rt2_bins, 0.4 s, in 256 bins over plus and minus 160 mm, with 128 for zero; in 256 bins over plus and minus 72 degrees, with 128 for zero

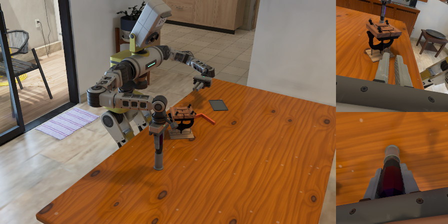R 419 -425 135, 1 0 -100, 7 -100 0, 33. L 337 150 178, 0 -98 -18, -100 1 -2, 12. Base. Camera 1055 -1539 993, -42 78 -47, 87 49 3

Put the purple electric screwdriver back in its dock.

0 128 128 142 128 128 128 136 128 128 128 128 128 128 227 128 128 128
